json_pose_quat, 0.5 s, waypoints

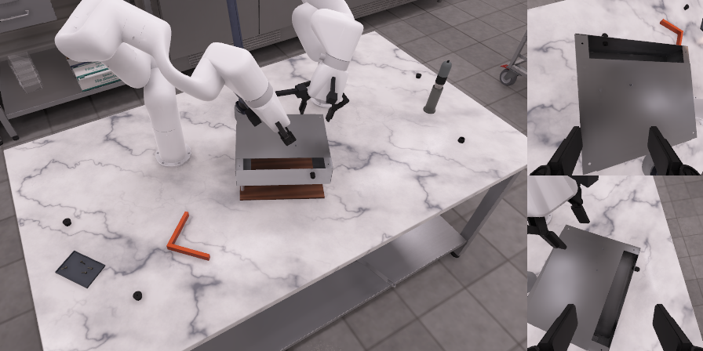R 409 -99 302, 4 46 -89, 99 -14 -3, 89. L 334 70 234, 12 -41 -90, -51 -81 30, 80. Camera 1110 -552 1049, -58 33 -75, 49 87 0
{"right": {"position": [0.409, -0.099, 0.302], "rotation": [0.166, -0.738, -0.633, -0.168], "gripper": 0.089}, "left": {"position": [0.334, 0.070, 0.234], "rotation": [0.188, 0.944, -0.246, 0.114], "gripper": 0.080}}

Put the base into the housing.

{"right": {"position": [0.398, -0.127, 0.281], "rotation": [0.224, -0.581, -0.766, -0.160]}, "left": {"position": [0.216, 0.073, 0.204], "rotation": [0.064, 0.963, -0.238, 0.106]}}
